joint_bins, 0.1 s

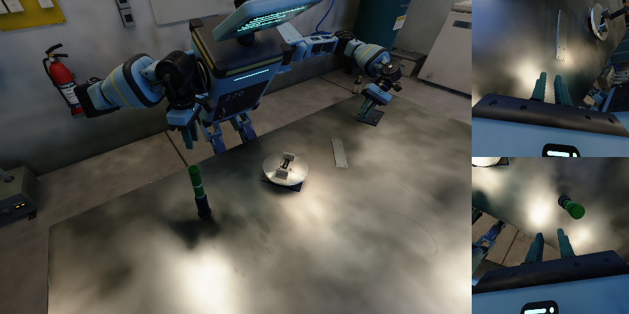R joints 151 72 -92 115 110 -109 0, 413 -370 267, 0 0 -100, 72 -69 0, 28. L joints 99 85 -75 95 -47 71 -40, 459 410 96, 11 -71 -70, -66 -58 48, 17. Torso joints 331. Base. Camera 934 -509 674, -65 35 -68, 52 86 -5

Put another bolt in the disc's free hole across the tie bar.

128 128 128 128 128 128 128 65 123 130 128 114 136 134 95 40 128 128 128 128
